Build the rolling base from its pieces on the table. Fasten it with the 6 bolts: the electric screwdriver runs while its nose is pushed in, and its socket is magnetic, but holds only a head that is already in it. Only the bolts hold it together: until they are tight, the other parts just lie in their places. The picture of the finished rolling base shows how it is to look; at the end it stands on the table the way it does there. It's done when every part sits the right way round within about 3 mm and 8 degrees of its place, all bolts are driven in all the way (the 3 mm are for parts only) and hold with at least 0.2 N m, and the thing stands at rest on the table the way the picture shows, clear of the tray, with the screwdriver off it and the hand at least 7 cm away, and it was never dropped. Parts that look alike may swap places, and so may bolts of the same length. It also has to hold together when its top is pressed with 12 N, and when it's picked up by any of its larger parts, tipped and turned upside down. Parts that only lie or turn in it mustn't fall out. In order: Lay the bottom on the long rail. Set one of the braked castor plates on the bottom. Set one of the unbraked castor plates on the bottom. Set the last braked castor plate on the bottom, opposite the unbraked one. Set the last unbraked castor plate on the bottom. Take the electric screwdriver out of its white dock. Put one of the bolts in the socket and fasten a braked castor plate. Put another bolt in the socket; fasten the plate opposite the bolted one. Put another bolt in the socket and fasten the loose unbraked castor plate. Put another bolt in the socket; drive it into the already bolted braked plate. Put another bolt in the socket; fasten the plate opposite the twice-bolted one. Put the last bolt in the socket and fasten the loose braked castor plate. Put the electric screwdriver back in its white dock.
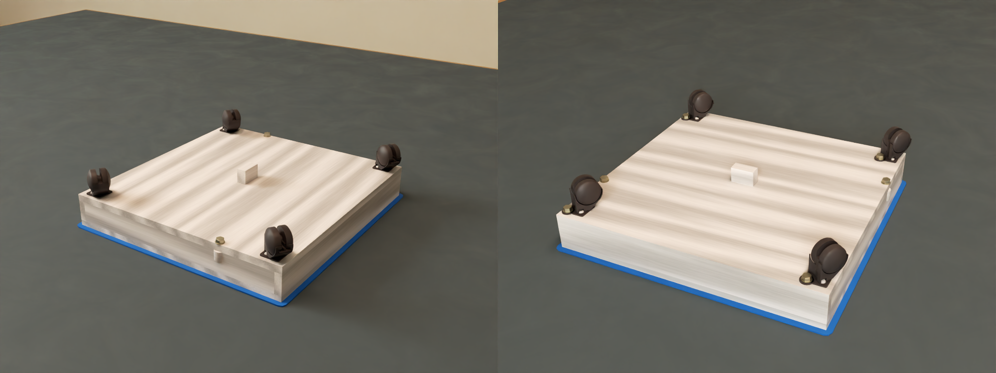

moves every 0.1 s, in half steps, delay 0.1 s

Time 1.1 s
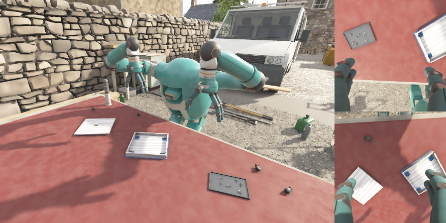C525 R458574484500600500579500439126t500425646i512574647m488574647e411549532 L540574405500600500421500561126t500575645i512426647m488426647e600548435

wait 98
R500490500 L500490500
R501472501499500501500e504472504 L501472501499500501500e501474504
R501454501e506452509 L501454501e504452507
R501442501e508440511 L501440501499500501500e503440509
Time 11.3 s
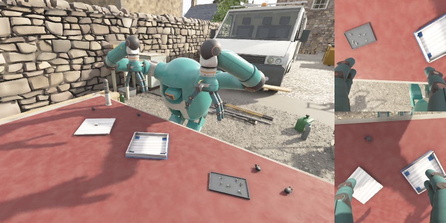C525 R458569484500600499579500439126t500425646i512574647m488574647e411543533 L540570405500600499421500561126t500575645i512426647m488426647e600543436

R501442501500500500500e510438513 L500440503e500438506
R500442500e512438516 L500440500e500438508
R500448500e514446514 L500448500e498444507
R500462500e515462513 L500464500e498458507
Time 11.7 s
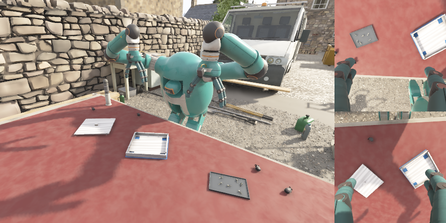C525 R458556485499600499579500439126t500425646i512574647m488574647e414530536 L540556406499600499421500561126t500575645i512426647m488426647e599530437

R499482499 L499484499
R497502497501500499500 L497502494501500499500
L499510496
hold
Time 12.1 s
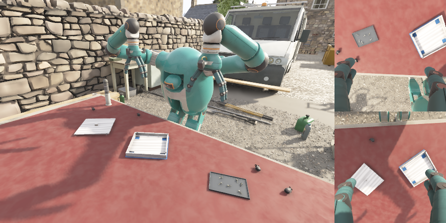C525 R458554484500600500579500439126t500425646i512574647m488574647e415528536 L540554405500600500421500561126t500575645i512426647m488426647e599528437

hold
hold
hold
R499500499 B500502500
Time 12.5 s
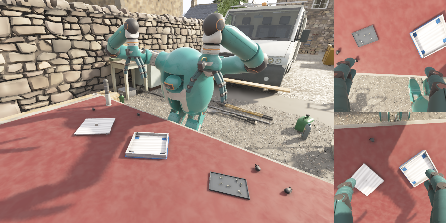C525 R458553484500600500579500439126t500425646i512574647m488574647e415528536 L540553405500600500421500561126t500575645i512426647m488426647e599528437

L500500500 B501507500
B502513500
L503502497 B502519500
B503524500
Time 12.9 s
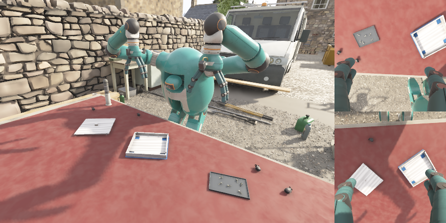C525 R461553481500600500579500439126t500425646i512574647m488574647e418528533 L543553402500600500421500561126t500575645i512426647m488426647e602528434

B503529500
B504532500
B504534500
B504535500
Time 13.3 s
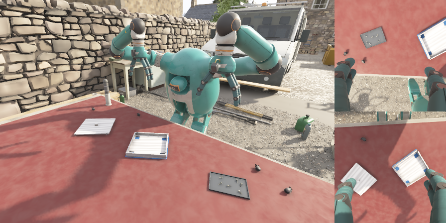C525 R469553473500600500579500439126t500425646i512574647m488574647e428528523 L552553393500600500421500561126t500575645i512426647m488426647e612528424

B504535500
B504533500
B504530500
B503527500
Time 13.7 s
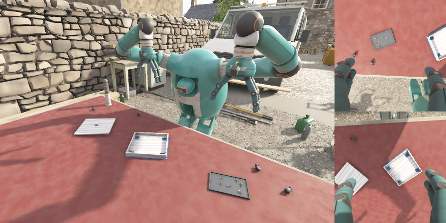C525 R480553462500600500579500439126t500425646i512574647m488574647e438528513 L563554383500600500421500561126t500575645i512426647m488426647e623528414

B503523500
B502518500
B501512500
B501506500
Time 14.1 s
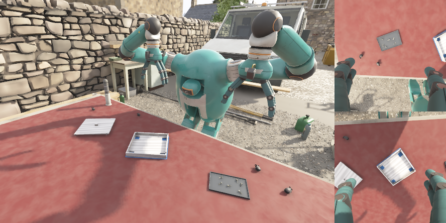C525 R487553455500600500579500439126t500425646i512574647m488574647e444528507 L570554376500600500421500561126t500575645i512426647m488426647e628528408

hold
hold
hold
hold
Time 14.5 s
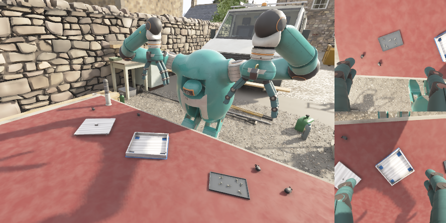C525 R487553455500600500579500439126t500425646i512574647m488574647e444528507 L570553376500600500421500561126t500575645i512426647m488426647e629528408

hold
hold
hold
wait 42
R496504501t500502501i500498501m500498501
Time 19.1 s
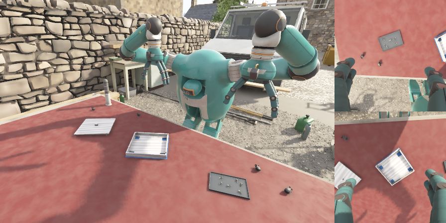C525 R487553455500600500579500439126t500425646i512574647m488574647e444528507 L570553376500600500421500561126t500575645i512426647m488426647e629528408

R490508501500502500500t500507503i500495502m500495502e493496513
R477516505500506500500t500516505i500488504m500488504e484490527
R463528511500510500500t500528506i500479505m500479505e477484542
R447542515500514500500t500527504i500479504m500479504e469484557
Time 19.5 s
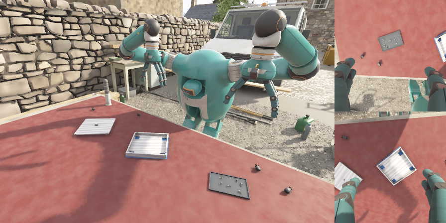C525 R483557456500600500576500436107t500439650i512563650m488563650e441526512 L570554376500600500421500561126t500575645i512426647m488426647e629528408

R433546517500518500500t500528501i500478503m500478503e469478569
R425554520500520500500t500512499i500489500m500489500e471492567
R420554521499520499500t500514497i500487499m500487499
R422558523500520500500t500504496i500495497m500495497
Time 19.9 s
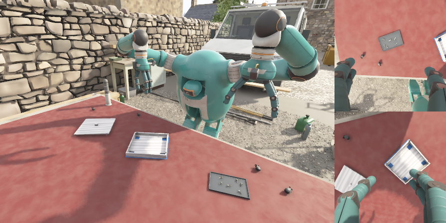C525 R467568460500600499567499425062t500464651i512543652m488543652e435525526 L570553376500600500421500561126t500575645i512426647m488426647e629528408

R419562523500522500500t500513493i500488496m500488496
R419558520500520500500t500508494i500491495m500491495e482522551
R419558523500520500500t500480497i500512496m500512496
R420556521500522500500t500481500i500511498m500511498
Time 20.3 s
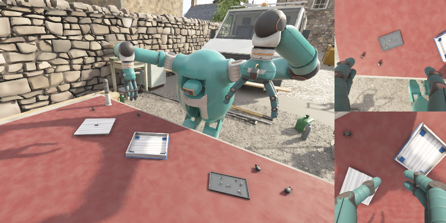C525 R449580465500600499554499416045t500472645i512534647m488534647e430530537 L570553376500600499421500561126t500575645i512426647m488426647e629527408

R420564521500522500500
R419558520499520501500t500499497i500499497m500499497
R419558523500520500500t500509499i500493499m500493499
R419558523500520500500t500518498i500486499m500486499
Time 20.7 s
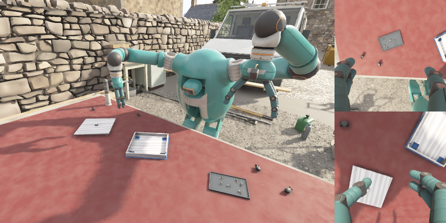C525 R432594469501600500540499408066t500458644i512541645m488541645e428537544 L570554376500600500421500561126t500575645i512426647m488426647e629527408

R420558521499520501500t500528493i500479496m500479496
R420558521500522503500t500522493i500483496m500483496e497516514
R420558521501522501500t500518492i500485495m500485495
R420558521500520500500t500503497i500496497m500496497
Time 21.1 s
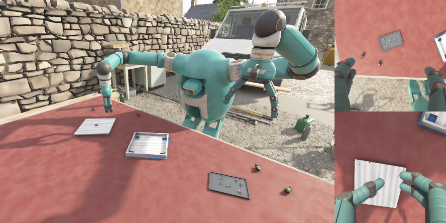C525 R412608475501600500523500403017t500486637i512520641m488520641e428541547 L570554376500600500421500561126t500575645i512426647m488426647e629527408

R420560521499520501500t500503497i500496497m500496497
R422558520499520501500t500495500i500502499m500502499
R429556519500518500500t500503496i500493493m500493493
R447550515500514500500t500506490i500489484m500489484
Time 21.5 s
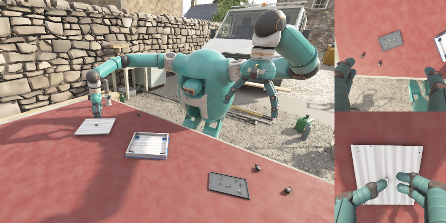C525 R396621479501600500509500400013t500486634i512517636m488517636e428548546 L570553376500600500421500561126t500575645i512426647m488426647e629527408

R473540507500508503500t500512480i500487483m500487483
R490524501t500509484i500492489m500492489
R499512499t500503493i500498498m500498498
Rt500491510i500506508m500506508
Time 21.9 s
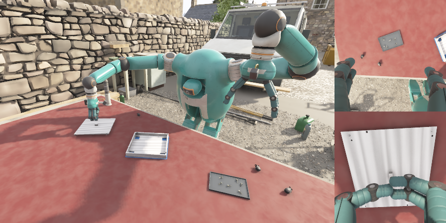C525 R394626479500600500507500400000t500495619i512507623m488507623e428551544 L570553376500600500421500561126t500575645i512426647m488426647e629527408

Rt500485511i500512507m500512507
Rt500485509i500512506m500512506
hold
Rt500496501
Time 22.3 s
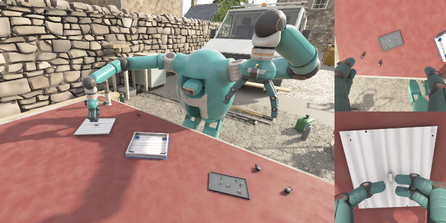C525 R394626479500600500507500400020t500481629i512518630m488518630e428551545 L570553376500600500421500561126t500575645i512426647m488426647e629527408

hold
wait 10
R500504500
R500510500
R497518500
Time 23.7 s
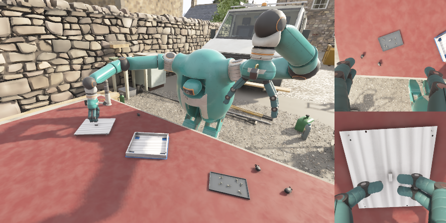C525 R394626479500600500507500400022t500479629i512519631m488519631e428552544 L570553376500600500421500561126t500575645i512426647m488426647e629527408

R496526499e500508492
R497530500
R499526499
R499518501
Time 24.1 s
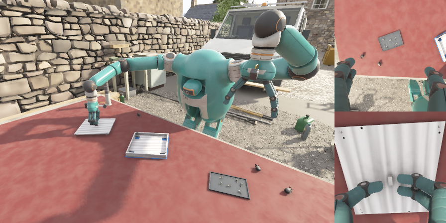C525 R393632479500600500507500400022t500479629i512519631m488519631e428554543 L570553376500600500421500561126t500575645i512426647m488426647e629528408

R500516500
R500512500
hold
hold
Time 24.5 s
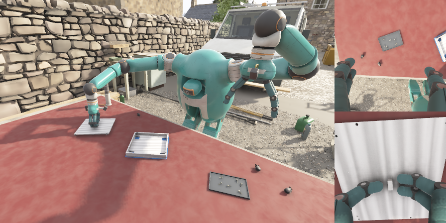C525 R393635479500600500507500400022t500479629i512519631m488519631e428555542 L570553376500600500421500561126t500575645i512426647m488426647e629528408

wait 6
R500502500
hold
R499502499
Rt500506500i500495500m500495500
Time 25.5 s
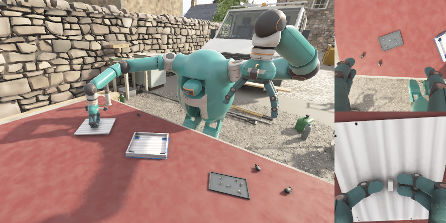C525 R393635479500600500507500400022t500479629i512519631m488519631e428556542 L570553376500600500421500561126t500575645i512426647m488426647e629528408

R500502500
Ri500495500m500495500
Rt500503500i500495500m500495500
Rt500502500i500495500m500495500
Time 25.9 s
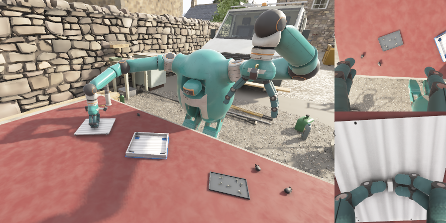C525 R393635479500600500507500400012t500485629i512515631m488515631e428556542 L570553376500600500421500561126t500575645i512426647m488426647e629528408

Rt500502500i500495500m500495500
Rt500503500i500495500m500495500
Rt500504500i500495500m500495500
Rt500504500i500497500m500500499
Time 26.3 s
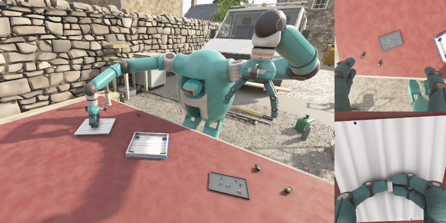C525 R393635479500600500507500400004t500488630i512509632m488510631e428556542 L570553376500600500421500561126t500575645i512426647m488426647e629528408

Rt500501498i500498498m500498498
Rt500504496i500496496m500495496
Rt500507494i500493495m500491495
R500502500t500508495m500492496
Rt500509495i500492496
hold
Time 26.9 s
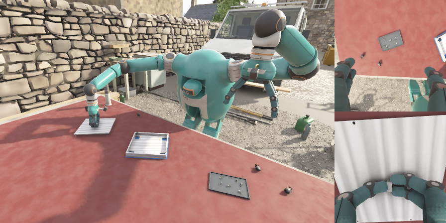C525 R393635479500600499507499400002t500489629i512508630m488508630e428556542 L570553376500600500421500561126t500575645i512426647m488426647e629528408

R500502500
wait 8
Rm500493497
R500500500
R500490500
R500480500
R500470500
R500468500
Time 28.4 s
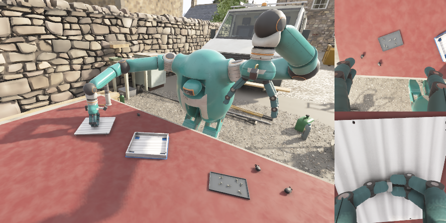C525 R393633479500600500507500400002t500489629i512508631m488508630e428554543 L570554376500600500421500561126t500575645i512426647m488426647e629528408

R499470499
R499478499
hold
R501498501
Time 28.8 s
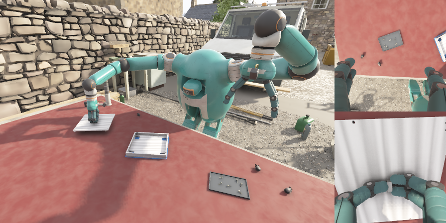C525 R393627479500600500507500400002t500489629i512508631m488508631e428552544 L570553376500600500421500561126t500575645i512426647m488426647e629528408

hold
hold
hold
hold
hold
Rt500508495
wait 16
Ri500492495
hold
R501498499 L501502501t500499500i500501500m500501500
R507498496500494500500 L504510501500496500500t500494502i500505502m500505502
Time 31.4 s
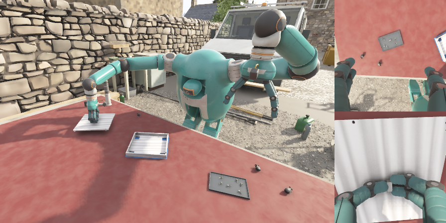C525 R393627479500600500507500400002t500489629i512508630m488508631e428552544 L570554376500600500421500561126t500575645i512426647m488426647e629528408

R516498490500484500500 L510520504500490500500t500486504i500511503m500511503
R529498484501470499500 L520538509500484500500t500474506i500520505m500520505e537500515
R540498478501460499500 L531558512500476500500t500474504i500520504m500520504
R549498475500454500500 L541576516500470500500t500472502i500522503m500522503
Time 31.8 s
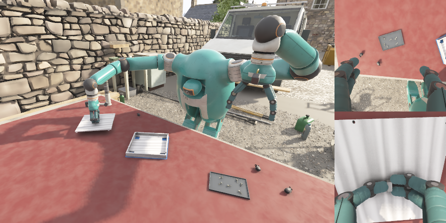C525 R398627476500600500523500403002t500489629i512508630m488508631e428551543 L573560377500600500416500554101t500558650i512439650m488439650e636528411

R551502475501450499500 L546590519500464500500t500481499i500515501m500515501
R551496473500448500500 L551590521500462500500t500485497i500513499m500513499
R551496473500450500500 L548590521501462501500t500492496i500509498m500509498
R551496473501450499500 L548594521501460501500t500490494i500511496m500511496
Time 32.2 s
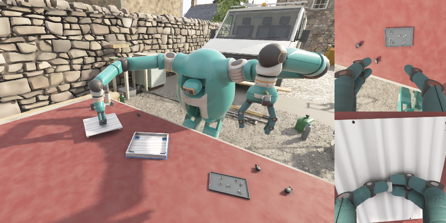C525 R409627471500600501557500418002t500489629i512508630m488508631e429552541 L583579381501600500405501530057t500533650i512459651m488459651e649528419

R550496471501448499500 L548594521500460500500t500507497i500502496m500502496
R551498473501448499500e500498480 L549594519500462500500t500509498
R551498475501450499500 L549592519500462500500t500503500i500504498m500504498
R551500475501450499500 L549592519500462500500i500505499m500505499
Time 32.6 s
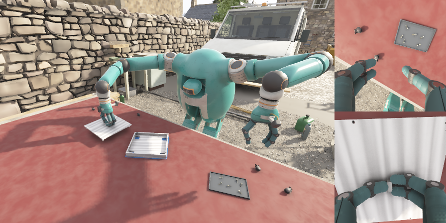C525 R422627465501600502586501450002t500489629i512508630m488508631e429552536 L595602386501600501400501497055t500536646i512464647m488464647e655526425

R550494471499450499500 L548586518499462501500t500494499
R551500473500450497500 L548592521500462500500t500494500i500505500m500505500
R550496471501450499500 L541586516500468500500t500494500i500505500m500505500
R549496473501450499500e510496470 L525566509500480500500t500495500i500505500m500505500
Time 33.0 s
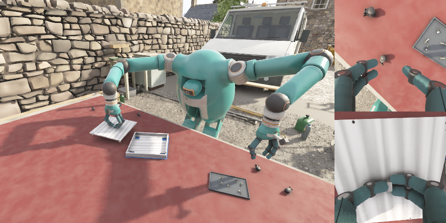C525 R431626460501600502598500481002t500489629i512508630m488508631e431553531 L604619390500600500404501472043t500530646i512470647m488470647e657525427

R550498474501450499500t500508496 L510542504500492500500t500495500i500505500m500505500
R550498474500450497500 L503520503t500496499i500503499m500503499
R551498475500450497500 Lt500485495i500511497m500511497
R550496474499450499500 Lt500476490i500519494m500519494
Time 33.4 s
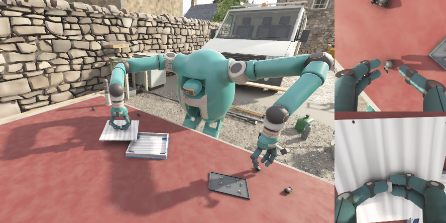C525 R444626453501600503597498524002t500489629i512508631m488508631e433553524 L606627391500600500406500466028t500522645i512477646m488477646e657527426

R550498474500450500500 Lt500478491
R551498473501448499500 Lt500510504i500495502m500495502
R551496473500450497500
R550496471500452497500e518496464
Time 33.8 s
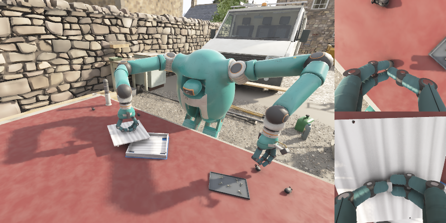C525 R453625448500600504584497554002t500489629i512508631m488508631e436554517 L606627391500600500406500467006t500510641i512487644m488487644e657527426

R551498473500450497500
R551498473501448499500
R551498473500450500500
R551500473499450499500
